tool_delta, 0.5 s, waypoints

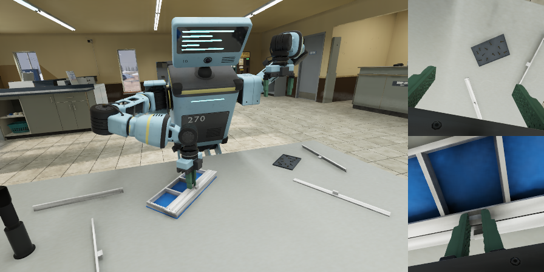R -69 435 688, -1 100 -1, 50 1 86, 17. L 332 123 922, 0 100 0, 97 0 25, 110. Base. Camera 474, -1 32 95, 100 4 0

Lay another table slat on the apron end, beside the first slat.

R498500503500500500517 L500500500 B500500500
